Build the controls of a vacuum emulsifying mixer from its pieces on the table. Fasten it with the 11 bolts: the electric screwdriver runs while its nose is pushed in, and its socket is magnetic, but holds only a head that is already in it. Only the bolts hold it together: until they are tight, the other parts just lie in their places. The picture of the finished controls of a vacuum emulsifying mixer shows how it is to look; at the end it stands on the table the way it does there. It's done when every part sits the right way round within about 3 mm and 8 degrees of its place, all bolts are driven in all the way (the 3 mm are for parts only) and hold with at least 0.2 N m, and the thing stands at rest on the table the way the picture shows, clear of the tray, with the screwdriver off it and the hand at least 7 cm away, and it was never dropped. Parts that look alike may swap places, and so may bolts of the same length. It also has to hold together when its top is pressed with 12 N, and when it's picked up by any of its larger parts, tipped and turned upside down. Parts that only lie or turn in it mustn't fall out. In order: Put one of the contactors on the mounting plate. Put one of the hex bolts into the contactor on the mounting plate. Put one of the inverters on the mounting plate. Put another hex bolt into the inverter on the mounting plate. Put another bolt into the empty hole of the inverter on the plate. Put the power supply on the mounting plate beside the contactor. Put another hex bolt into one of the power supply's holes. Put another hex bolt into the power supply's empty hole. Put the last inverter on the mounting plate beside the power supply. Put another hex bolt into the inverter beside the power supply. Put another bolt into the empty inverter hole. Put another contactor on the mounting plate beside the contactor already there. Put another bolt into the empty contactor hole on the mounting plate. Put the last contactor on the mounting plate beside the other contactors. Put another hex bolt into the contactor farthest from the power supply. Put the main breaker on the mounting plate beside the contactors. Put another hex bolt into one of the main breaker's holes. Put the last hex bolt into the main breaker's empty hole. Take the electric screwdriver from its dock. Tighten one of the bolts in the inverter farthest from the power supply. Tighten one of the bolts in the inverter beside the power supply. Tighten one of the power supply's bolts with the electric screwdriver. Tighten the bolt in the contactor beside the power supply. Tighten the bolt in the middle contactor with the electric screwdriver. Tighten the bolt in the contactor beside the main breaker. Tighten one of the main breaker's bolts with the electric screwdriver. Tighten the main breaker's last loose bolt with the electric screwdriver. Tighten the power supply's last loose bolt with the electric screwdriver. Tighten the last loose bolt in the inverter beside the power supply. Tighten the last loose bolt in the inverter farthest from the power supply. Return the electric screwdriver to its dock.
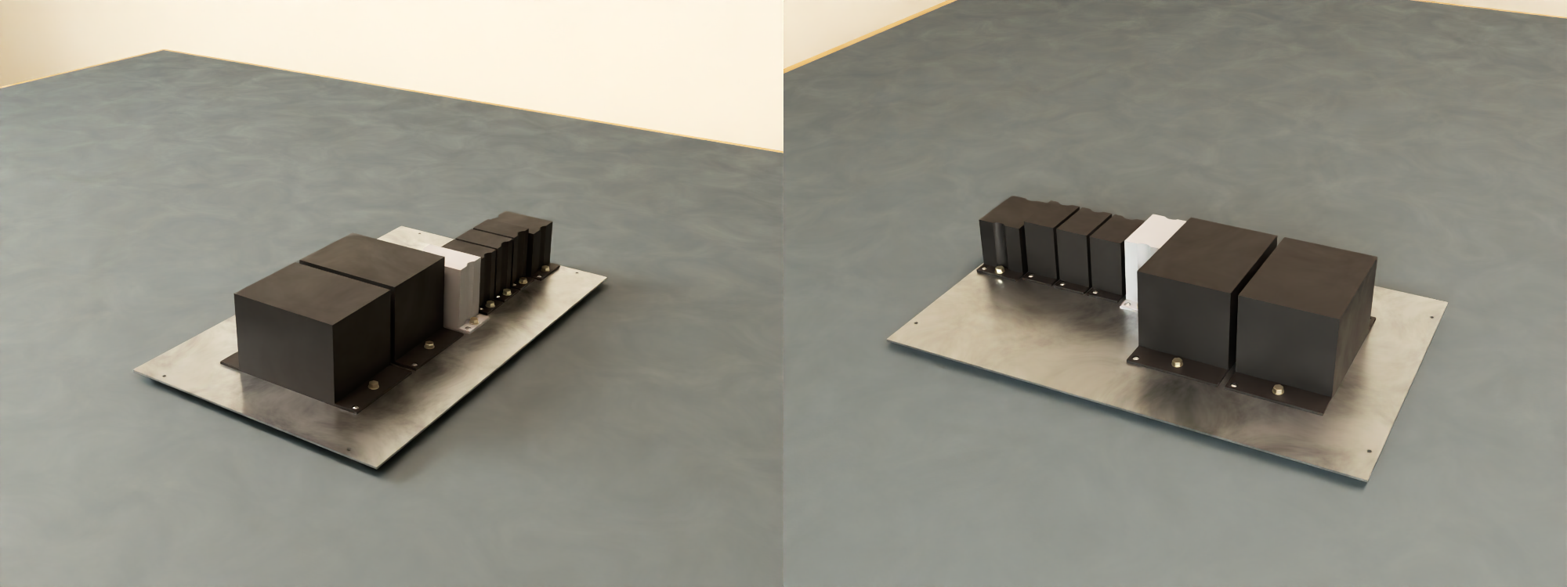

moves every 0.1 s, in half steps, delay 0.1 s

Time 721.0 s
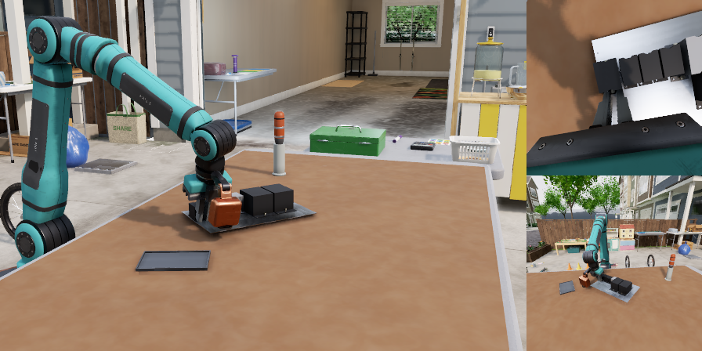C514 R460616590482594531587500550010

hold
hold
hold
hold
hold
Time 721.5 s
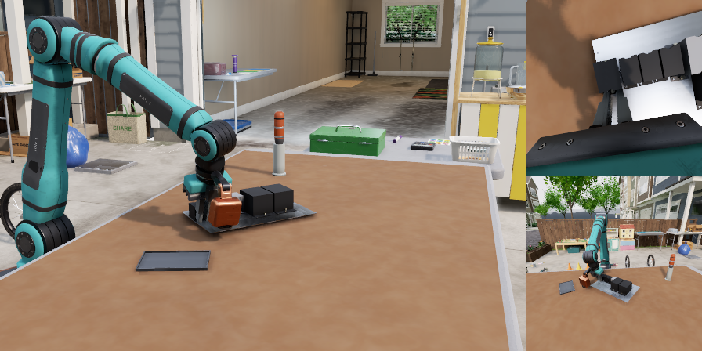C514 R460616590482594531587500550010

hold
hold
hold
hold
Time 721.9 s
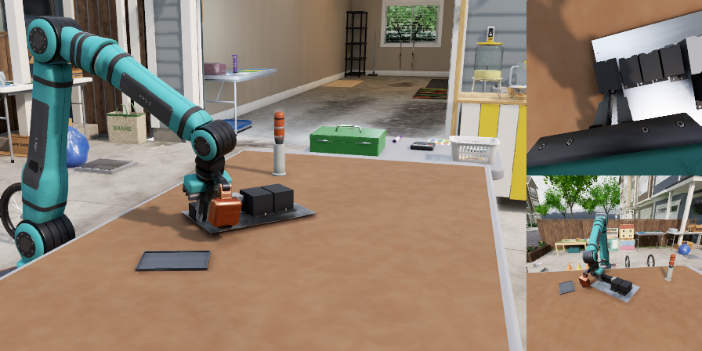C514 R460616590482594531587500550010

hold
hold
hold
hold
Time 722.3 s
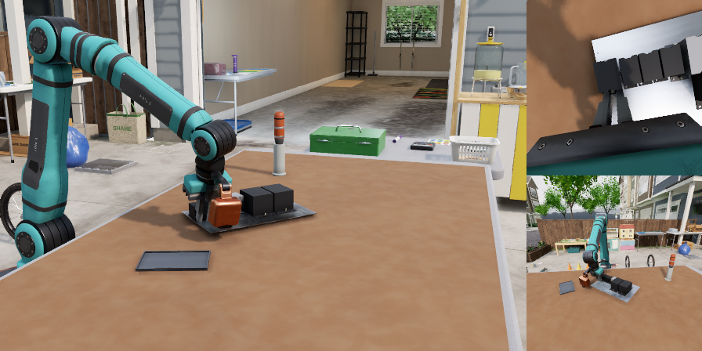C514 R460616590482594531587500550010

hold
hold
hold
hold
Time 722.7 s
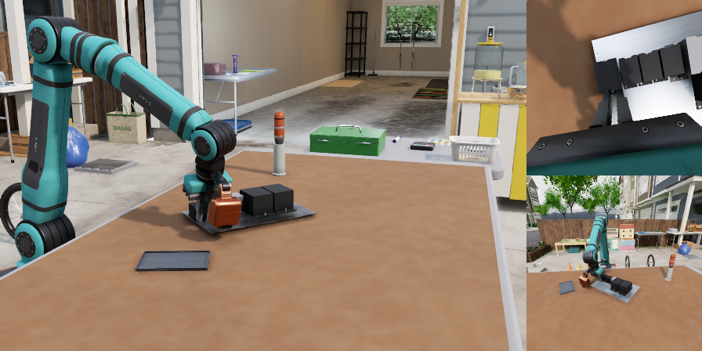C514 R460616590482594531587500550010

hold
hold
hold
hold
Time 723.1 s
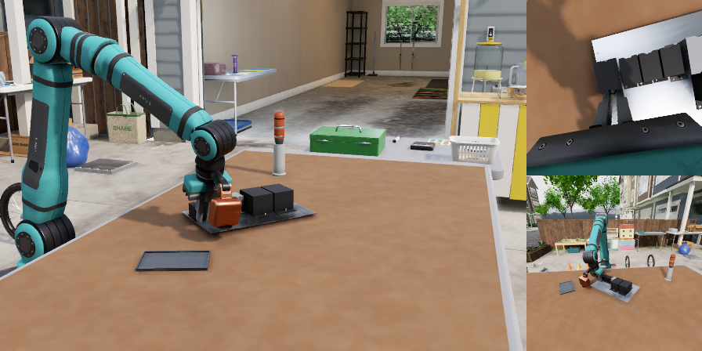C514 R460616590482594531587500550010

hold
hold
hold
hold
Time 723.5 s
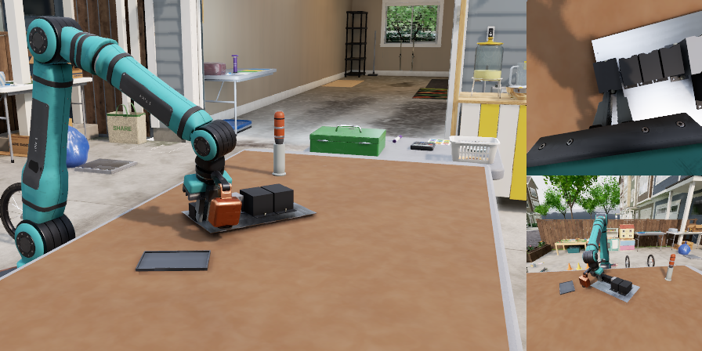C514 R460616590482594531587500550010

hold
hold
hold
hold
